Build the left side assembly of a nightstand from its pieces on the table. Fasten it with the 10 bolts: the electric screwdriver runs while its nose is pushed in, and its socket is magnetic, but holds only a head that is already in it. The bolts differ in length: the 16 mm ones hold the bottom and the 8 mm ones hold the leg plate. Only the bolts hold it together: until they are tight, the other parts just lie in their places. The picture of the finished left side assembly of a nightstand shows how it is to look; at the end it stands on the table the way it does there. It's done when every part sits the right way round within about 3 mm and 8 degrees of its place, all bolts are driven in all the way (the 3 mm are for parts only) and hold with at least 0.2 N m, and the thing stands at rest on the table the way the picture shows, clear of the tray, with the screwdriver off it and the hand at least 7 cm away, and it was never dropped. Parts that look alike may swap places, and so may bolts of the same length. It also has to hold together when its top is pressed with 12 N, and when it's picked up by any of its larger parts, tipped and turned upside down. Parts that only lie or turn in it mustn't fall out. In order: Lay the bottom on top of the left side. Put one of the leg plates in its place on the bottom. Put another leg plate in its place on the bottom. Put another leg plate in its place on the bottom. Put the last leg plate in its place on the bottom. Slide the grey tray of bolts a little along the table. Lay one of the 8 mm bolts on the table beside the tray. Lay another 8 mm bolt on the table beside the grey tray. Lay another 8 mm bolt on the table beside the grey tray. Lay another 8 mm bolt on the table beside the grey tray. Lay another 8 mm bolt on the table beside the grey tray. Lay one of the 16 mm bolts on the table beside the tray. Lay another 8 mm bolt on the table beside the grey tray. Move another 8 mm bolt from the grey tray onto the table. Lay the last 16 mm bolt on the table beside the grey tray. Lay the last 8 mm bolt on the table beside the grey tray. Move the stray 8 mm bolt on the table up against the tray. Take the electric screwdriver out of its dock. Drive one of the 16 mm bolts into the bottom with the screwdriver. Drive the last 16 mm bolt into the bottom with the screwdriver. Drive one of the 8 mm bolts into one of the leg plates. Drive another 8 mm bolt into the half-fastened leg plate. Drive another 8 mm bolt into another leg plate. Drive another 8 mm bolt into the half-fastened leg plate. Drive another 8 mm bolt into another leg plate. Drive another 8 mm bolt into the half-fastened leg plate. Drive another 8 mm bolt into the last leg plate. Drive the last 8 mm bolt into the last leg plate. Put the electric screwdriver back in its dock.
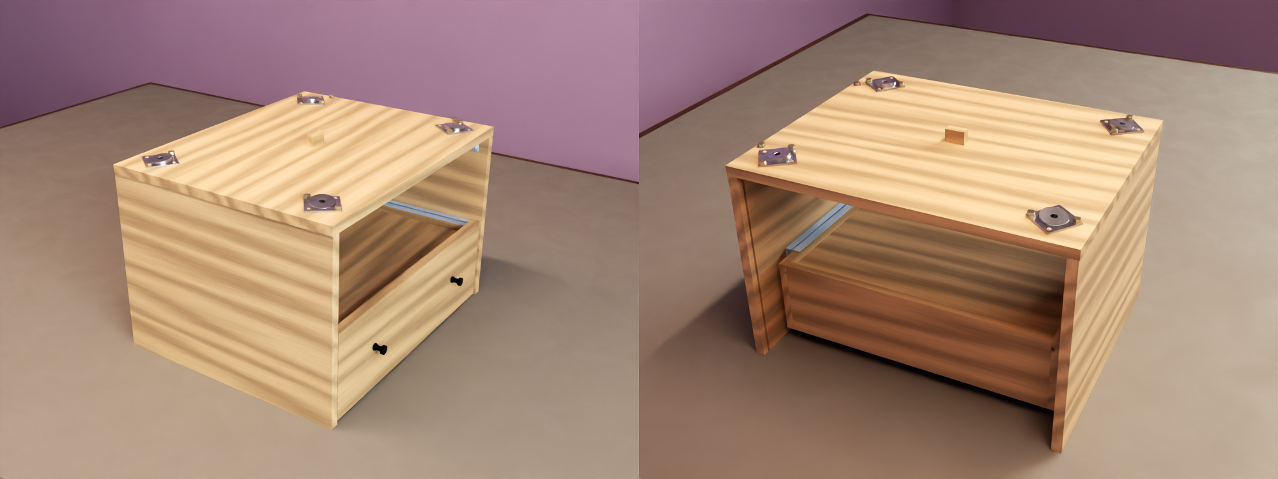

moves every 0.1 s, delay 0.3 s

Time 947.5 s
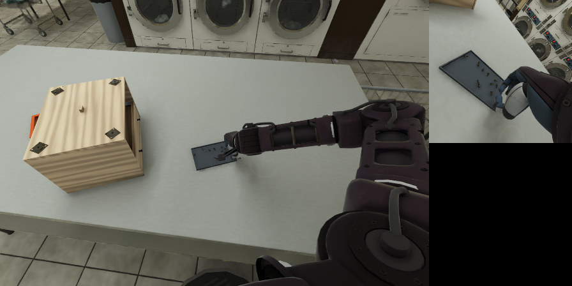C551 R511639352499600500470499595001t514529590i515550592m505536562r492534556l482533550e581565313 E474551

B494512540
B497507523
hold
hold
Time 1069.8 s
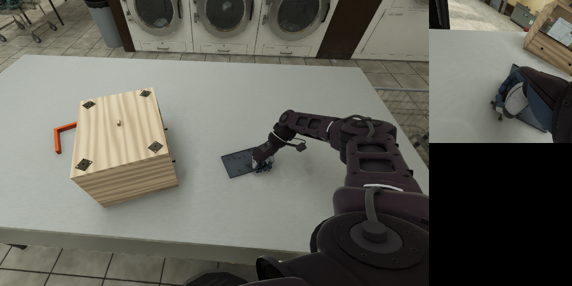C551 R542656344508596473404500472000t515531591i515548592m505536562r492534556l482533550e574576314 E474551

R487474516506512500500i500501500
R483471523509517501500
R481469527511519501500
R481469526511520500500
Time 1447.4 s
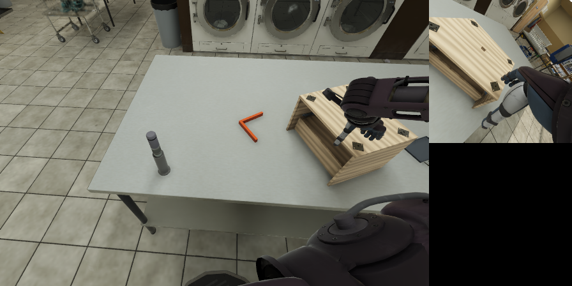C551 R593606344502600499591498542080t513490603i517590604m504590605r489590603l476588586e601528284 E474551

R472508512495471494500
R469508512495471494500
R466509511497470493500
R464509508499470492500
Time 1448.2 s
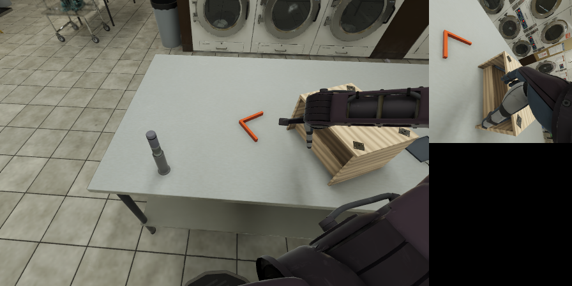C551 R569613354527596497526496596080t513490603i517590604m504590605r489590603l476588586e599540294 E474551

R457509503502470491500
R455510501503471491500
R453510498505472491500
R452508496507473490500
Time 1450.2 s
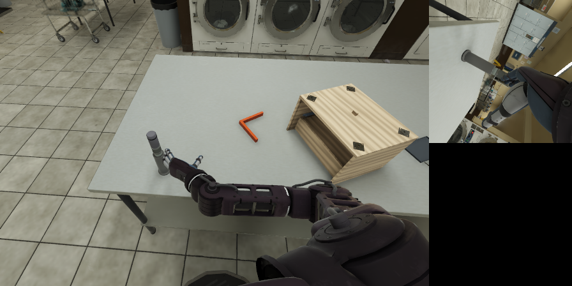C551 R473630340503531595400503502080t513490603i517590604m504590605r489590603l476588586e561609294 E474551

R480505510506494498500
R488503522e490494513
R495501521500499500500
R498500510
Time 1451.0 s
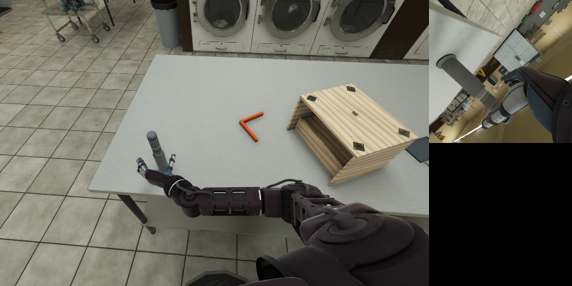C551 R454634342482508598403514481080t513490603i517590604m504590605r489590603l476588586e549611297 E474551

hold
hold
hold
hold
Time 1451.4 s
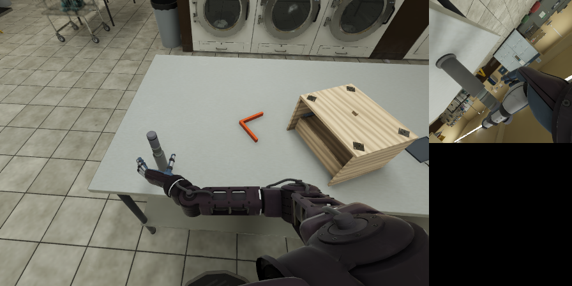C551 R454634342482508598403514481080t513490603i517590604m504590605r489590603l476588586e549611297 E474551

hold
R499500500
R497501508
R495502519
R495502527
R495502529
R495502528
R494501527
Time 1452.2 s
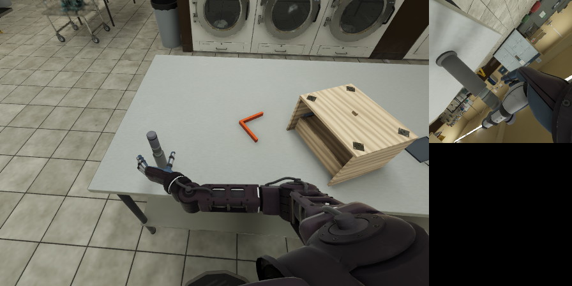C551 R453635346482508598403514481080t513490603i517590604m504590605r489590603l476588586e547611299 E474551

R495501527
R495501526
R496502517
R498500507
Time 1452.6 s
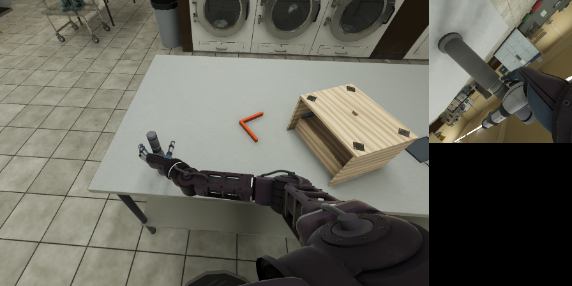C551 R451636358482508598403514481080t513490603i517590604m504590605r489590603l476588586e543609302 E474551

hold
hold
hold
hold
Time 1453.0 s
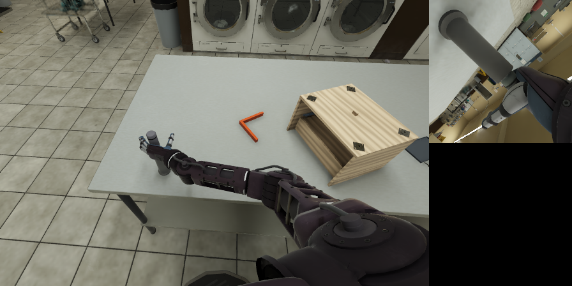C551 R450636366482508598403514481080t513490603i517590604m504590605r489590603l476588586e539608304 E474551

Rt500501500i501496501
Rt504513503i501476502m500488500r500496500
Rt510529502i500450486m500462491r500472499l501486505
Rt512547493i499450460m501448467r502444475l504458501
Rt511547484i499473452m501461451r502449453l506445478
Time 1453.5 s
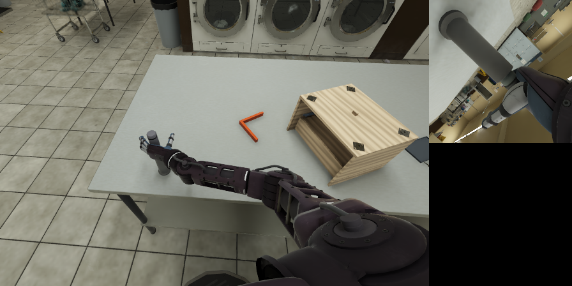C551 R450636366482509598403514481080t513490603i517588604m504590605r489590603l476588586e539608304 E474551

Rt506533484i500496465r502475451l504462458
Rt503517488i500502486m500497484r501496474l501485463
Ri500504487m500500490r500501488l499500481
Rt501506495i500506489m500501489r500503488l500502486
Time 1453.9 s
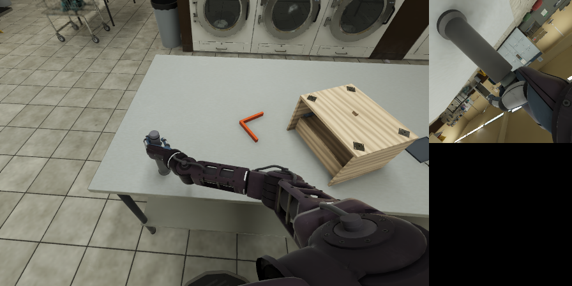C551 R449636366482509598403514481000t525535600i517532570m505536573r491534578l481545585e539608304 E474551

Rt498503498i500506487m500501488r500503487l499504483
Rt499505497i501507487m500502488r500504486l500504483
R502496498t500505496i501507486m500502487r500505485l500505482
R502490498t502504497i501509486m500503486r500506485l500506481
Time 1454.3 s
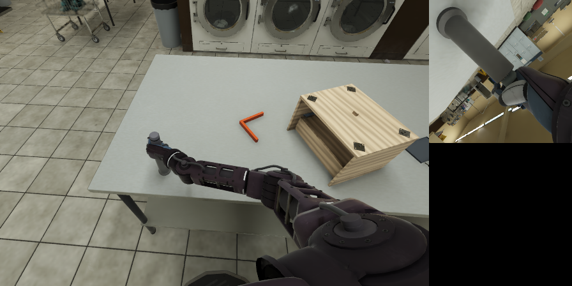C551 R450636366483508598403514482000t529550589i517531563m505532564r492528561l481529561e539608303 E474551

R501483498t501505497i501509485m500504485r500507484l501506481
R501478498t500505497m500504485r499508483l501506480
R499472499t500505496m500505484
R498468499t499506496r499508483l500507480
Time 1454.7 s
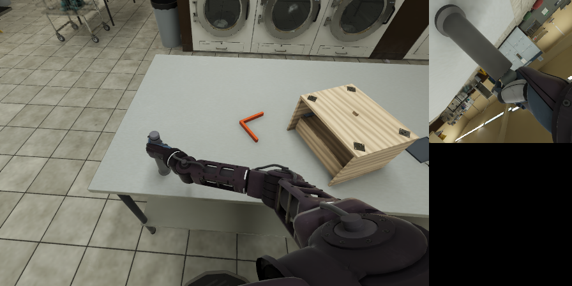C551 R450634366483508598403514482000t529552587i517531562m505531563r492527560l481529560e540607304 E474551

R499464499i500509485m500505484e508478520
R500463500m499505483
R499462499r500508483l500508479
R498462499t499506496
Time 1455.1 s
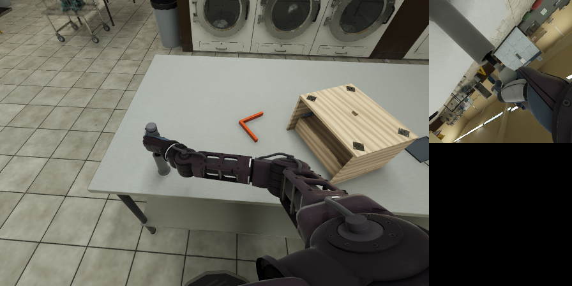C551 R449624366482508598403514481000t530553586i517530562m505531563r492527560l482528559e542602310 E474551

R499462498i501509485r499508482
R500465497m500505483r499508482l500507479
R501475498i500509484m500505482l500507478
Rr499508482
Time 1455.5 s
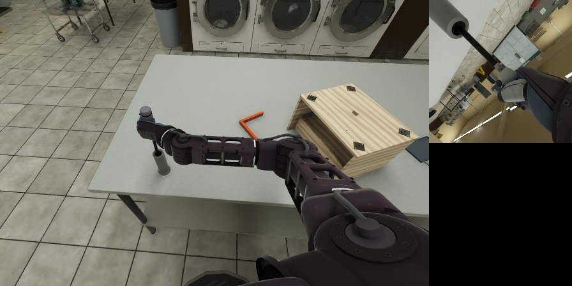C551 R449608366482508598403514481000t530554586i517530561m504530562r493526559l482527559e545592317 E474551

Rt498506496r499508481l500507478
Rm500506482
R499499498m500506481
hold
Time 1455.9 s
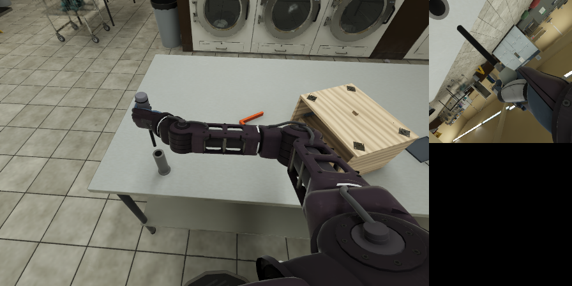C551 R450598366482508598403514481000t530554585i516530561m505530562r492525559l482526559e546587320 E474551

Rt498507497
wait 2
Rm499506480
Rt498507495i501509484
hold
Rt497508494
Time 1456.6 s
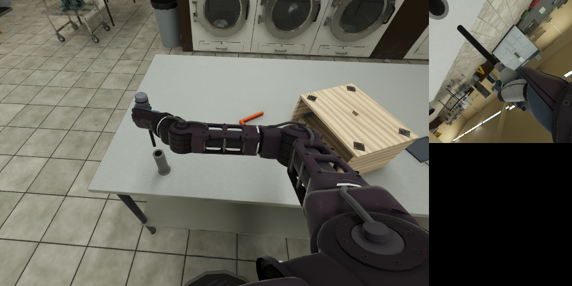C551 R450598366482508598403514481000t529554587i516529561m505529561r492525558l482525558e546587320 E474551

Rr500509481
hold
hold
Rm499507482r499509481
R500499499499500500500
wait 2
R499499498
hold
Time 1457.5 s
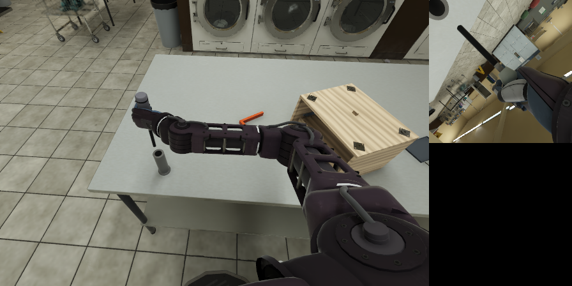C551 R450598366482509598403514481000t529555586i516529560m505528560r493525558l482525558e546587320 E474551

hold
Rt498508494
Rm499508483
hold
hold
hold
Rl499507479
hold
Rt498507495
hold
hold
Rt498507496r499509480
Ri500509483m499508484
hold
hold
hold
hold
Rr499509481
hold
Ri501509483
Rt498508495m500508484
hold
hold
hold
hold
Rm499508484
hold
Rt498508494
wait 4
Rt499508495
hold
hold
R497495506
R491487522i501509484
R486480535
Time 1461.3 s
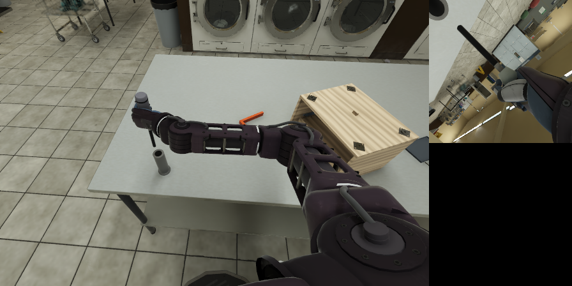C551 R450598366482509598403514481000t530555585i517529560m505528561r493524558l482525558e546587320 E474551

R484478539
R484477539m499508485
R485476537e477472512
R485476537
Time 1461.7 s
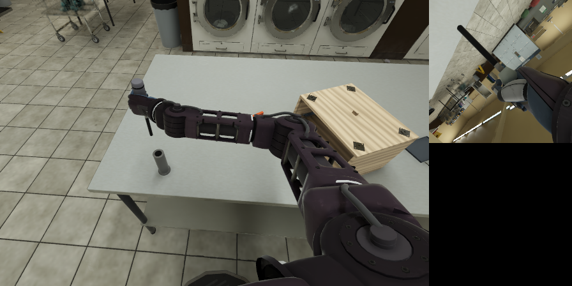C551 R446593377482509598403514481000t530555585i517529560m505528561r493524558l482525558e542583323 E474551

R484477537
R484478537r499510482
R484478537t498508494
R488480530i500509484
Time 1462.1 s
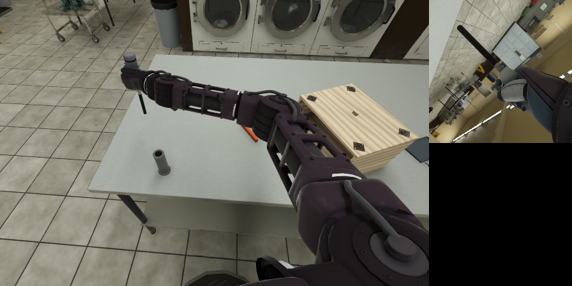C551 R439584393482509598403514481000t530555585i517529560m505528561r493524558l482525558e532573327 E474551

R494487514
R499494502
Rt498507495
hold
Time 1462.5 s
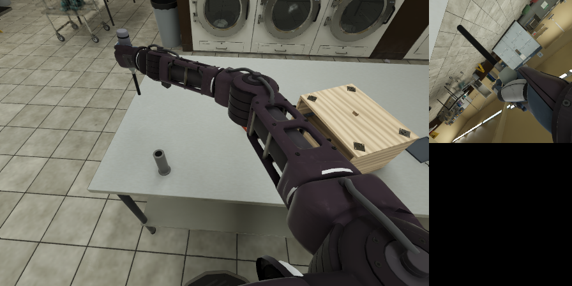C551 R434577407482509598403514481000t530555585i516529560m505528561r493524558l482525558e518561328 E474551

hold
Rt498507496
B500497498
B498490494
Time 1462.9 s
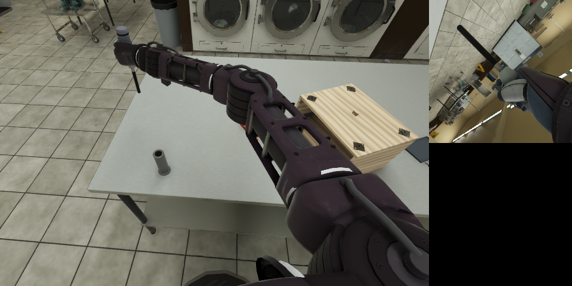C551 R434576408482509598403514481000t530556584i516529560m504528561r493524558l482525558e516560329 E474551

Rt498507496 B496479487
B494467480
Ri501509484 B492458474
B490451470
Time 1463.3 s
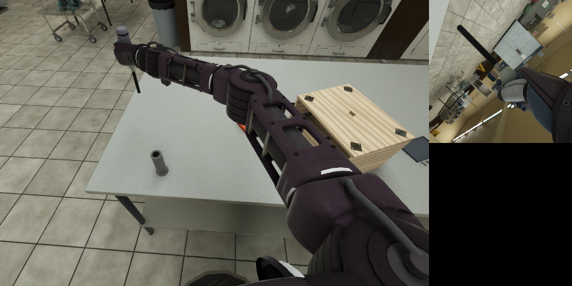C551 R434576408482509598403514481000t530555585i516529560m504528561r493524558l482525558e516560329 E474551

B490446467
B489443465
B489444465
B489446466
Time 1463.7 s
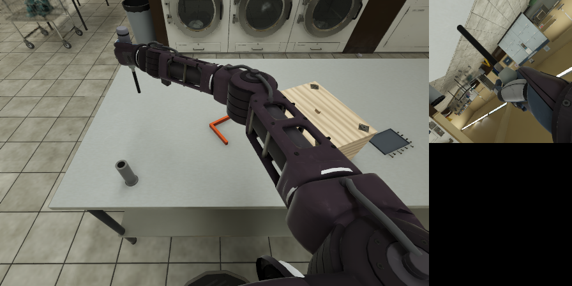C551 R434576408482509598403514481000t530555586i516529560m504528561r493524558l482525558e513560328 E474551

Rt499507495 B490450469
B491455473
B493464478
B495474484
